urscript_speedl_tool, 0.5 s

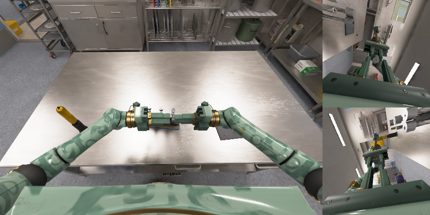R 64 437 251, -100 0 -2, 0 100 0, 18. L 23 436 251, 100 1 1, 1 -100 0, 32. Base. Head 0 55. Camera 1432, 0 82 57, 100 0 0

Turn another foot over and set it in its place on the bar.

speedl(in_tool([0.000, 0.000, 0.000, 0.00, 0.00, 0.00]), a=5) # right
rq_move(255) # right
speedl(in_tool([0.000, 0.001, 0.018, 0.00, 0.00, 0.00]), a=5) # left
rq_move(181) # left
set_base([0.000, 0.000, 0.000])
set_head([0.00, 0.00])
